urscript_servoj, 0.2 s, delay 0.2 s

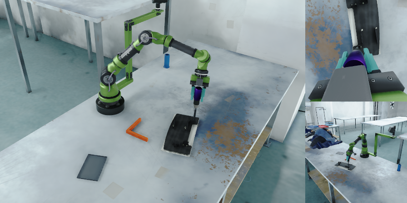R joints -41 38 -27 71 -27 88 62, 483 153 181, 10 -29 -95, -93 -36 1, 42. Camera 996 -1009 1005, -47 68 -56, 81 58 3
servoj([-0.7193, 0.6682, -0.4718, 1.2348, -0.4789, 1.5423, 1.0892])
rq_move(142)

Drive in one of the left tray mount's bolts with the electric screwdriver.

servoj([-0.7213, 0.6760, -0.4675, 1.2636, -0.4624, 1.4975, 1.1150])
rq_move(169)
